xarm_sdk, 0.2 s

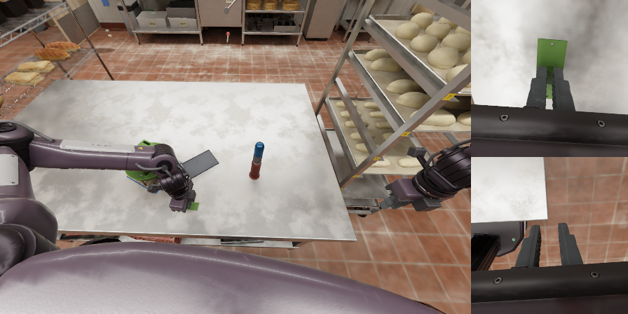R 379 -402 193, 0 0 -100, 18 -98 0, 20. L 332 240 17, 0 1 -100, 100 6 0, 7. Base. Head 10 55. Camera 126 12 693, 56 10 -82, 17 -98 0
right.set_servo_cartesian([378.8, -401.7, 193.0, 179.9, 0.2, 10.1])
right.set_gripper_position(157)
left.set_servo_cartesian([331.9, 240.3, 16.8, -179.8, -0.4, 93.4])
left.set_gripper_position(51)
base.move(0.0, 0.0, 0.0)
head.move(10.0, 54.9)

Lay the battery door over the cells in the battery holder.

right.set_servo_cartesian([378.9, -401.6, 192.9, 179.9, 0.2, 10.1])
left.set_servo_cartesian([333.2, 241.5, 23.0, -179.7, -0.4, 93.9])
left.set_gripper_position(3)
head.move(9.8, 54.9)
